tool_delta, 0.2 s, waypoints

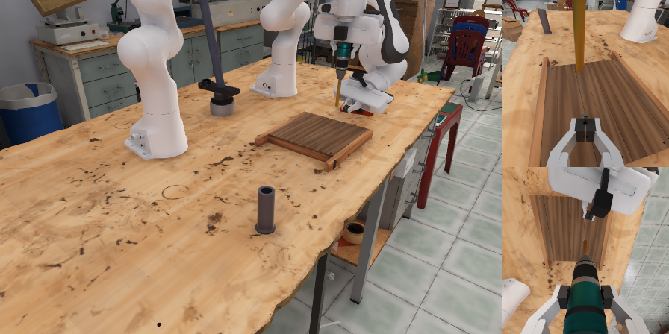R 283 259 1143, -1 100 -1, 80 0 -60, 35. L 331 454 1190, -74 40 -54, -61 -4 79, 2. Camera 560, 0 50 87, 100 0 0

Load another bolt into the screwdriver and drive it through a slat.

R552508487500501500465 L488506460516521497501
